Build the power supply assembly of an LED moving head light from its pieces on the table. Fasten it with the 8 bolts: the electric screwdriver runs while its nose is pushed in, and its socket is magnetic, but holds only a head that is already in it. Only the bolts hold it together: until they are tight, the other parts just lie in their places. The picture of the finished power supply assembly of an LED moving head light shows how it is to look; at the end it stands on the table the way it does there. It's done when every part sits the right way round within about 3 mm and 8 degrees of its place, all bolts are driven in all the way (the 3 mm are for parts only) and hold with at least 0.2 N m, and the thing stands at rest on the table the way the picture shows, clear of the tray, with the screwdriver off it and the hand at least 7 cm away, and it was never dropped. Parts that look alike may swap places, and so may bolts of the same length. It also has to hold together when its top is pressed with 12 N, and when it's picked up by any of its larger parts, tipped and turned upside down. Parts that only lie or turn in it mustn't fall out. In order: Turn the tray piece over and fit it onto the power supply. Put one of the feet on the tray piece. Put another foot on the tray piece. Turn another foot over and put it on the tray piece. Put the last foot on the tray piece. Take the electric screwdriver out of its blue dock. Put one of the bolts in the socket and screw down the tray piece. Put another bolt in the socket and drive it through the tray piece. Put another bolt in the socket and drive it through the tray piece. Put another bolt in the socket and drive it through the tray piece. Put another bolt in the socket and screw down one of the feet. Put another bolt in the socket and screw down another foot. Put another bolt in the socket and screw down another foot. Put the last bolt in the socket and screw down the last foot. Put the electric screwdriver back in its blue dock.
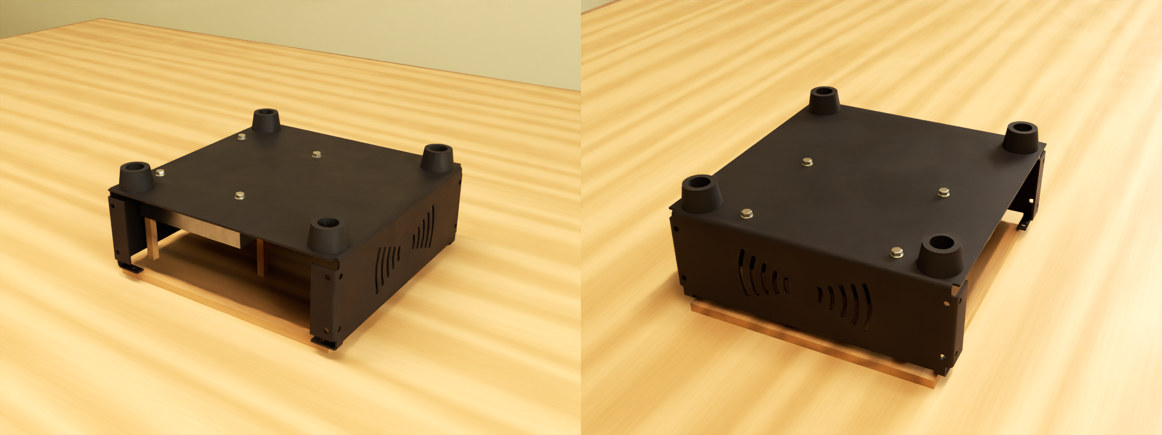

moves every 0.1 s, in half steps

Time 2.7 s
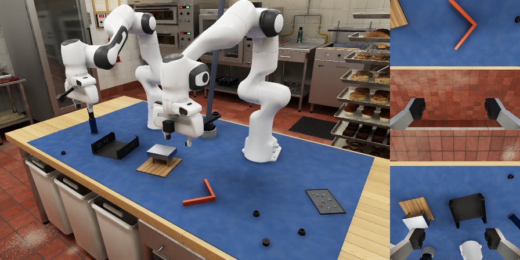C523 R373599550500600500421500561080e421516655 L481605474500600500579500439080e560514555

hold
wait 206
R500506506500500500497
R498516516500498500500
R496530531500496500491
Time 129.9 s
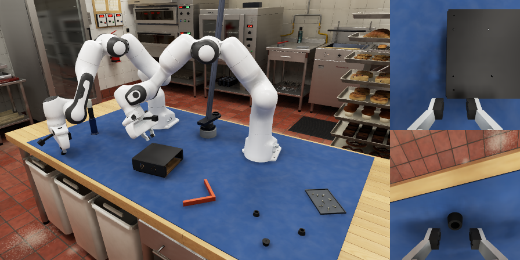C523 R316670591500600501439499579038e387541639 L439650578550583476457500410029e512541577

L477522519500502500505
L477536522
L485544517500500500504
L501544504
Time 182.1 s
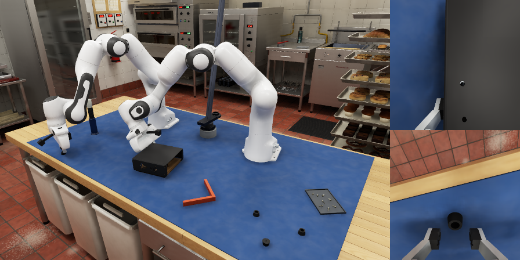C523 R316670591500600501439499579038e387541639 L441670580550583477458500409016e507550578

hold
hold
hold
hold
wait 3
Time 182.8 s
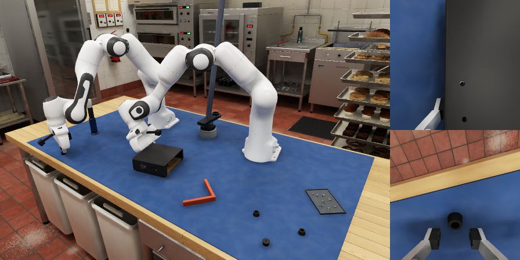C523 R316670591500600501439499579038e387541639 L441670580550583477458500409016e507550578

hold
hold
hold
hold
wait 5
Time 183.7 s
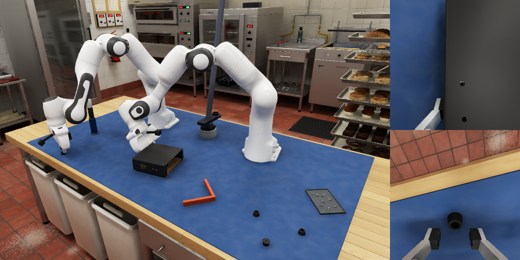C523 R316670591500600501439499579038e387541639 L441670580550583477458500409016e507550579

hold
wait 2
L499502501500502500500
L497502500500504500500
hold
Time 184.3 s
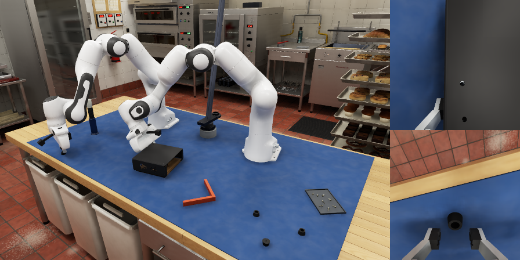C523 R316670591500600501439499579038e387541639 L441670580550583476457500410016e507550579

hold
hold
hold
hold
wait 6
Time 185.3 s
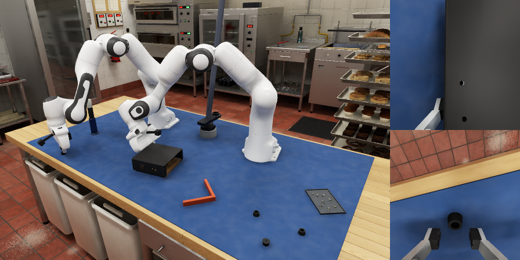C523 R316670591500600501439499579038e387541639 L441670580550583476457500410016e507550579

hold
hold
hold
hold
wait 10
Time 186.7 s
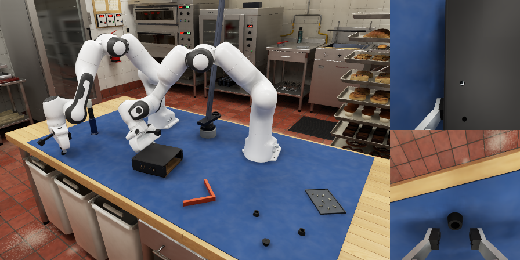C523 R316670591500600501439499579038e387541639 L441670580550583476457500410016e507550579

hold
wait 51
L503502500
L504502499500498500500
hold
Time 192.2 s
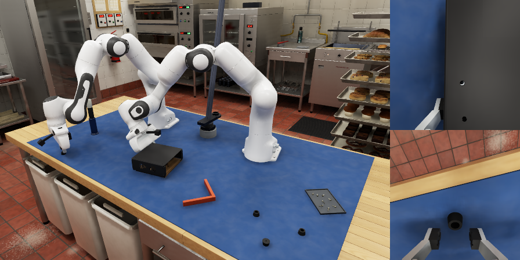C523 R316670591500600501439499579038e387541639 L441670580550583476457500410016e507550579

hold
hold
hold
hold
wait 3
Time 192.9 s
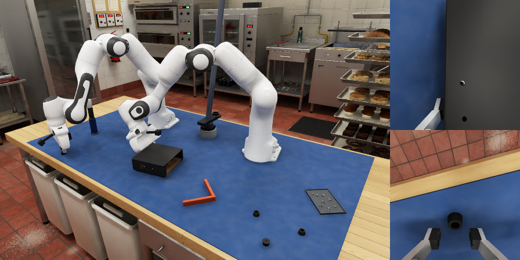C523 R316670591500600501439499579038e387541639 L441670580550583476457500410016e507550579

hold
hold
L501502501
hold
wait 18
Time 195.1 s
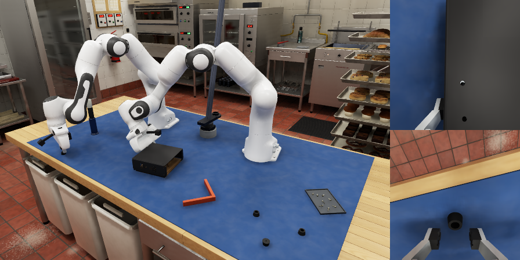C523 R316670591500600501439499579038e387541639 L441670580550583476457500410016e507550579

hold
hold
hold
hold
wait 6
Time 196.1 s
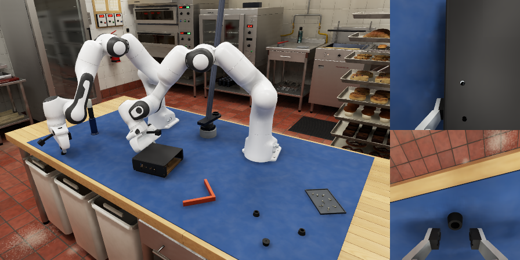C523 R316670591500600501439499579038e387541639 L441670580550583476457500410016e507550579

hold
hold
hold
hold
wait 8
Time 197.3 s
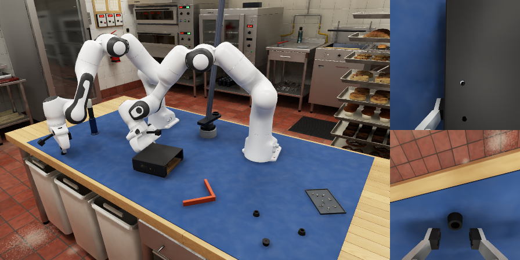C523 R316670591500600501439499579038e387541639 L441670580550583476457500410016e507550579

hold
hold
hold
hold
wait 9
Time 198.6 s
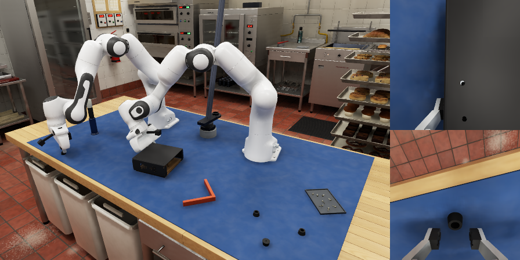C523 R316670591500600501439499579038e387541639 L441670580551583476457500410016e507550579

hold
hold
hold
hold
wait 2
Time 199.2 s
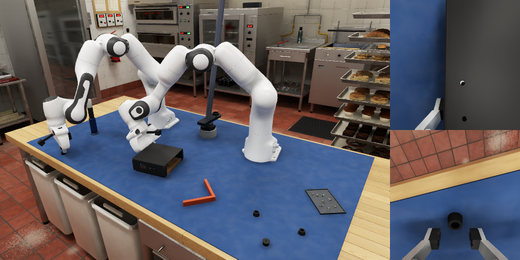C523 R316670591500600501439499579038e387541639 L441670580551583476457500410016e507550579

hold
hold
hold
hold
hold
hold
L499500499
L499500499500502500500
hold
hold
hold
hold
L499500499
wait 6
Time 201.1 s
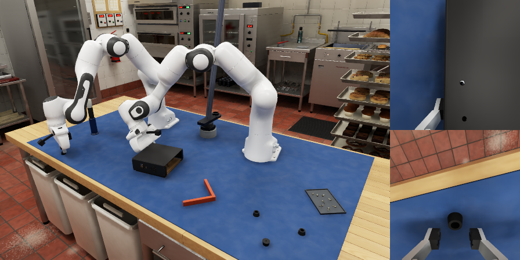C523 R316670591500600501439499579038e387541639 L441670580550583476457500410016e507550579

hold
hold
hold
hold
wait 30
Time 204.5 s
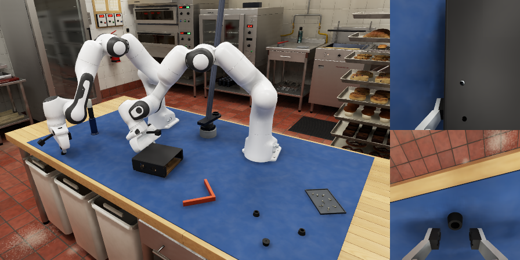C523 R316670591500600501439499579038e387541639 L441670580550583476457500410016e507550579

hold
hold
hold
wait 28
L499500501
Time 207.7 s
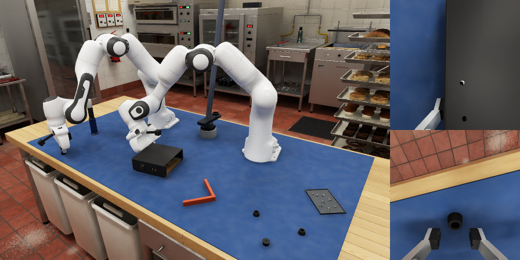C523 R316670591500600501439499579038e387541639 L441670580550583476457500410016e507550579

hold
hold
hold
hold
hold
hold
hold
hold
hold
hold
L499500501
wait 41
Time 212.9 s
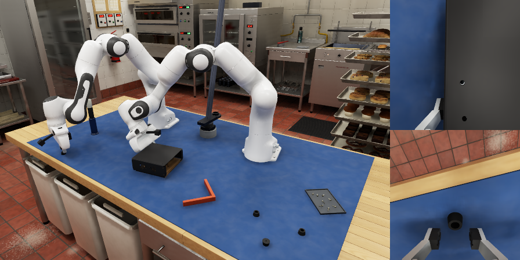C523 R316670591500600501439499579038e387541639 L441670580550583476457500410016e507550579

hold
hold
L500500500500500500500
hold
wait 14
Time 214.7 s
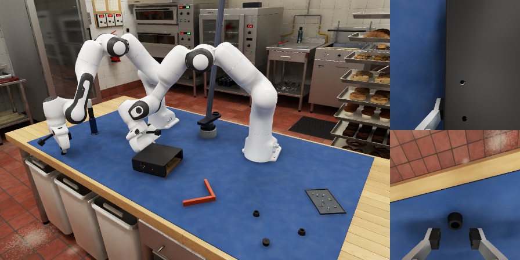C523 R316670591500600501439499579038e387541639 L441670580550583476457500410016e507550579

hold
hold
hold
hold
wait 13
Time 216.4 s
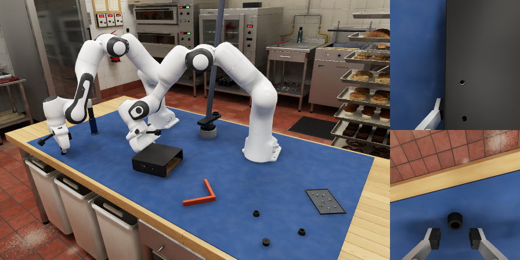C523 R316670591500600501439499579038e387541639 L441670580550583476457500410016e507550579

hold
hold
hold
hold
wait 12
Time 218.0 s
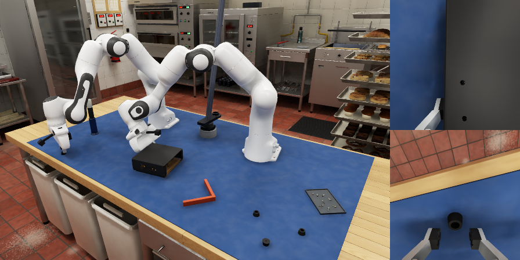C523 R316670591500600501439499579038e387541639 L441670580550583476457500410016e507550579

hold
hold
hold
hold
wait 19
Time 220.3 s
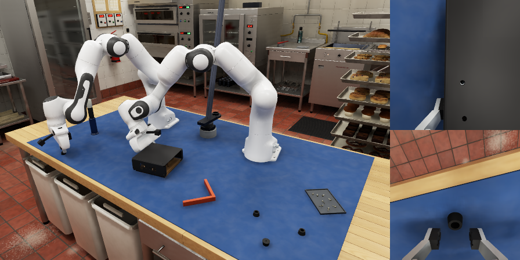C523 R316670591500600501439499579038e387541639 L441670580550583476457500410016e507550579

hold
hold
hold
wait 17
L500500500500500500515
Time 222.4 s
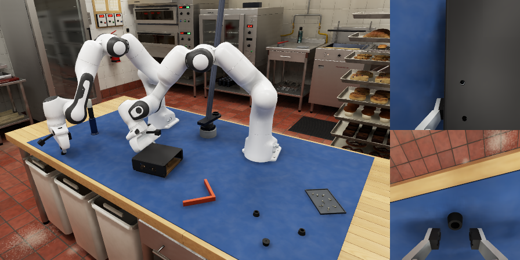C523 R316670591500600501439499579038e387541639 L441670580550583476457500410016e507550579

L500500500500500500513
hold
hold
L497496503
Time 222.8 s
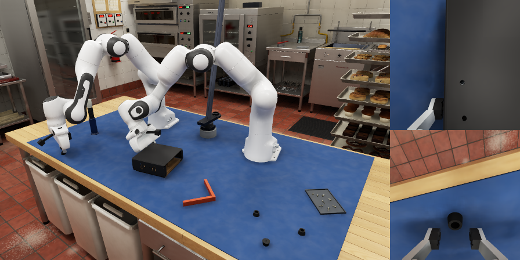C523 R316670591500600501439499579038e387541639 L441670580550583476457500410029e507550579

L491486505
L484472510
L479462509
L477458511
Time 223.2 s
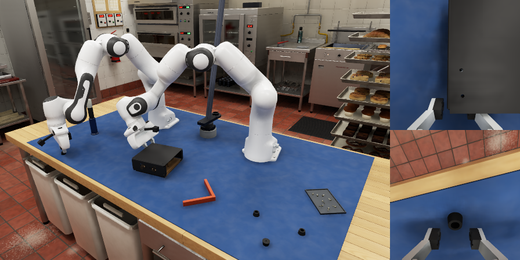C523 R316670591500600501439499579038e387541639 L438665581550583476457500410029e507549579

L479454507
L487452501
L506452489
L520458481
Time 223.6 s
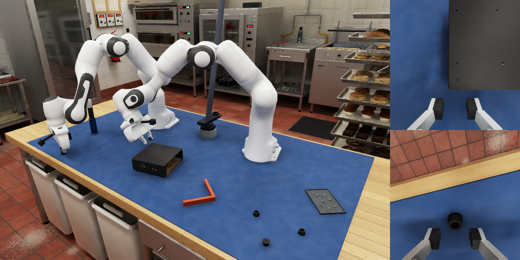C523 R316670591500600501439499579038e387541639 L436655581550583476457500410029e509546579

L522468479
L514480486
hold
L501498499
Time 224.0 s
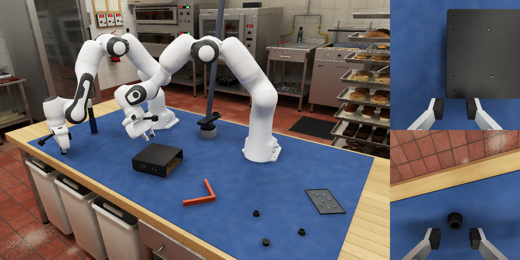C523 R316670591500600501439499579038e387541639 L439650578550583476457500410029e513541577

hold
hold
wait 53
L493506507
L481512515500500500505
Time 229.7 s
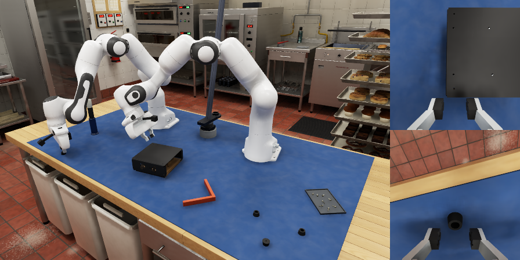C523 R316670591500600501439499579038e387541639 L438651579550583476457500410029e512542577

L475526521
L474536519
L488544511
L506544500500500500497
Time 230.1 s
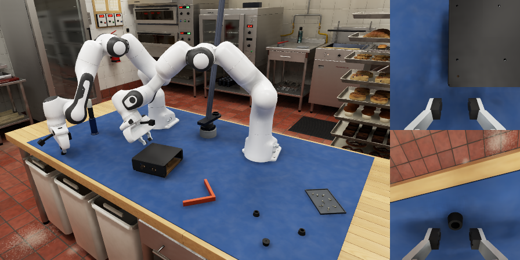C523 R316670591500600501439499579038e387541639 L434658582551583476457500410034e507549579

L516540490
L520536489500500500505
L519532491
L517526492
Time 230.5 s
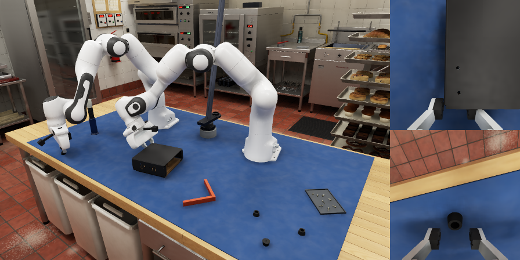C523 R316670591500600501439499579038e387541639 L438666580551583476457500410029e507550578

L513518493
L506506497500500503500
L500500500
hold
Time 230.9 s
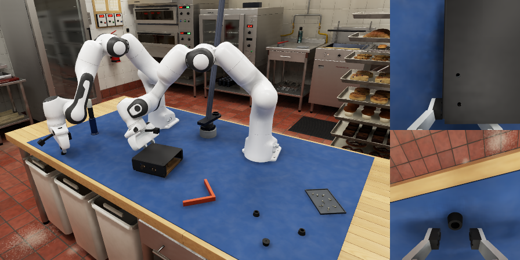C523 R316670591500600501439499579038e387541639 L439667580550583476457500410029e507550578

hold
hold
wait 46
L504504502
L507510502
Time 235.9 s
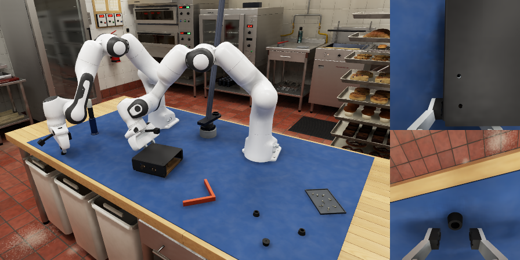C523 R316670591500600501439499579038e387541639 L440668580550583476457500410029e507550578

L508510500501500499500
L507508499
L504506499
L503506500
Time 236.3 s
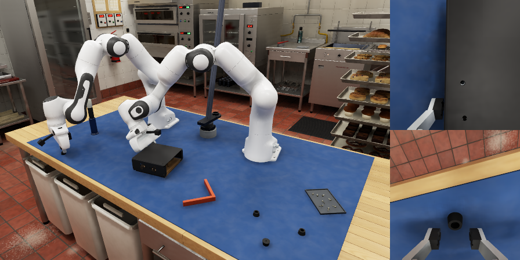C523 R316670591500600501439499579038e387541639 L441670580550583477457500410029e507550578

L503504500
hold
hold
L503504500500498500494
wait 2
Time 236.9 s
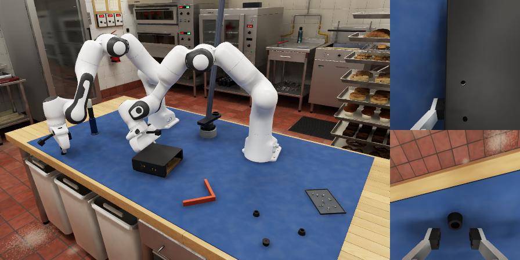C523 R316670591500600501439499579038e387541639 L441670580550583476458500409023e507550578

L503502500
L503502500501500499476
hold
hold
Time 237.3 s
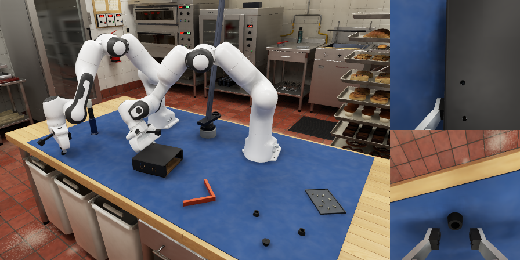C523 R316670591500600501439499579038e387541639 L441670580550583476457500409016e507550578

hold
L503502500500498500500
L503502500500496500500
hold
L504502499500496500500
hold
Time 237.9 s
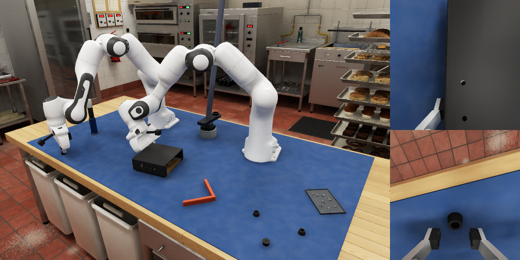C523 R316670591500600501439499579038e387541639 L441670580551583477459500409016e507550578

hold
hold
hold
hold
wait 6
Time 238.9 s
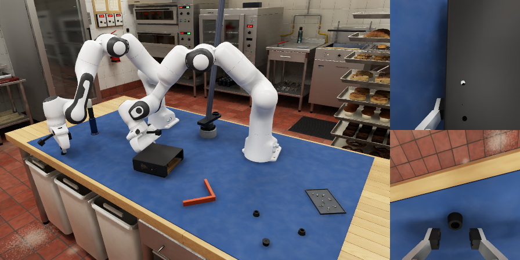C523 R316670591500600501439499579038e387541639 L441670580551583477459500409016e507550578

hold
hold
hold
hold
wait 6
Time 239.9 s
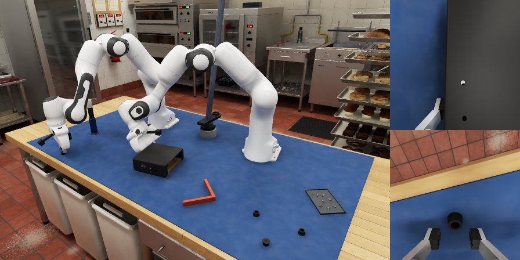C523 R316670591500600501439499579038e387541639 L441670580551583477459500409016e507550578

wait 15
L500502500
hold
hold
hold
hold
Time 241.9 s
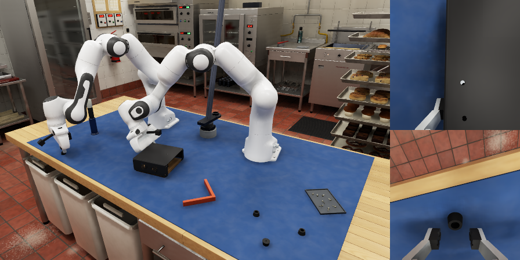C523 R316670591500600501439499579038e387541639 L441670580551583477459500409016e507550578

hold
hold
hold
hold
hold
hold
hold
hold
hold
hold
hold
hold
hold
hold
hold
hold
hold
hold
hold
hold
hold
hold
hold
hold
hold
hold
hold
hold
L497502500
L497502500500502500500
hold
L497502500
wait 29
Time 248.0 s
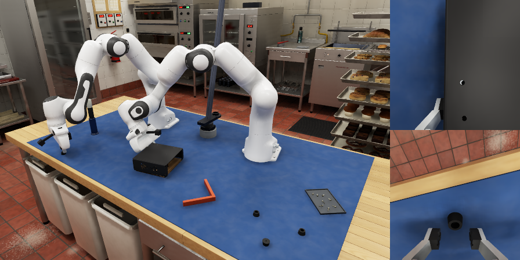C523 R316670591500600501439499579038e387541639 L441670580551583477459500409016e506550578

hold
hold
hold
hold
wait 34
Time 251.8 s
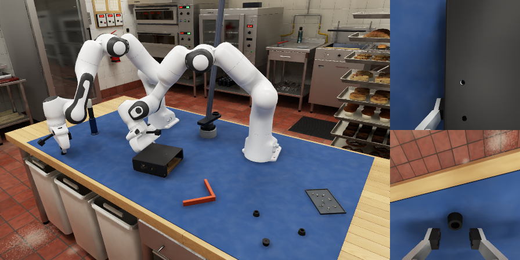C523 R316670591500600501439499579038e387541639 L441670580551583477459500409016e506550578

hold
hold
L500502497
hold
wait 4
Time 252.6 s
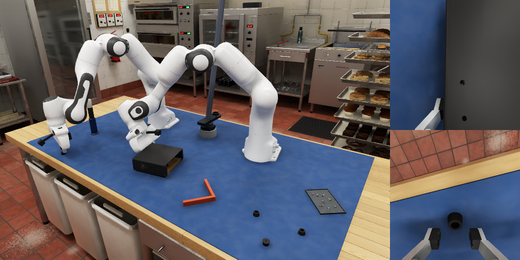C523 R316670591500600501439499579038e387541639 L441670580551583477459500409016e506550578

hold
hold
hold
hold
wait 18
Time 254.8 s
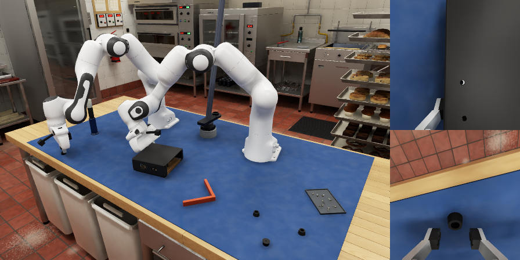C523 R316670591500600501439499579038e387541639 L441670580551583477459500409016e506550578

hold
hold
hold
hold
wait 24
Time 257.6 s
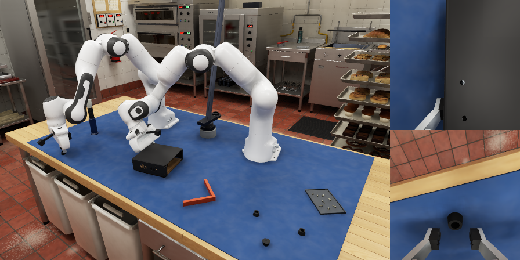C523 R316670591500600501439499579038e387541639 L441670580551583477459500409016e506550578

hold
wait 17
L501500501
hold
hold
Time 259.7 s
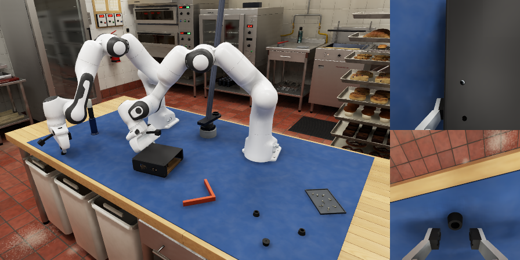C523 R316670591500600501439499579038e387541639 L441670580551583477458500409016e506550578

hold
hold
hold
hold
hold
hold
L499500501
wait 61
L500500500500500500514
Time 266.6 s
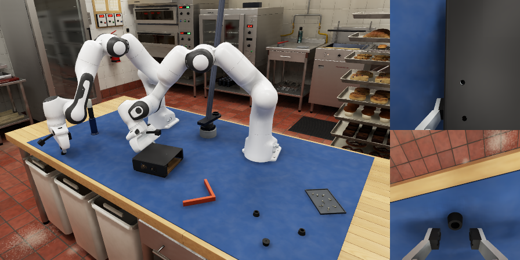C523 R316670591500600501439499579038e387541639 L441670580551583477459500409016e506550578

hold
hold
hold
hold
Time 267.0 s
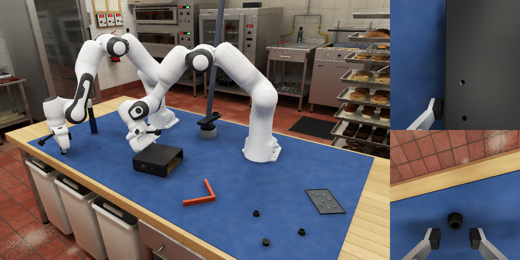C523 R316670591500600501439499579038e387541639 L441670580551583477459500409030e506550578

L496494501
L489482505
L480468508
L474458511e503498511
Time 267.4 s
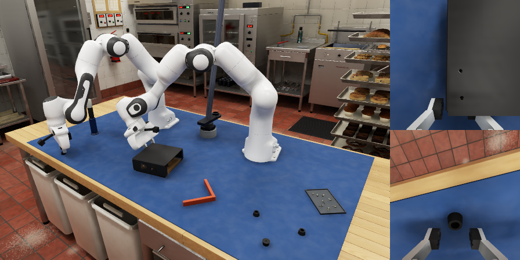C523 R316670591500600501439499579038e387541639 L438665581551583477459500409030e507550578

L474454508
L481454507
L497454494
L513454485
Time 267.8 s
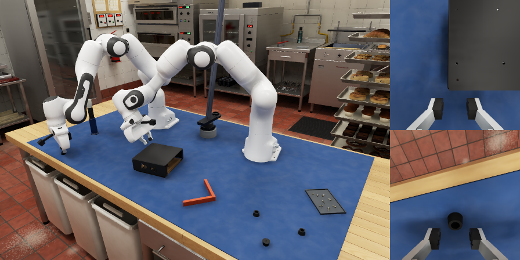C523 R316670591500600501439499579038e387541639 L436655581550583477459500409030e508547579

L522460479
L522472485
L514484492
hold
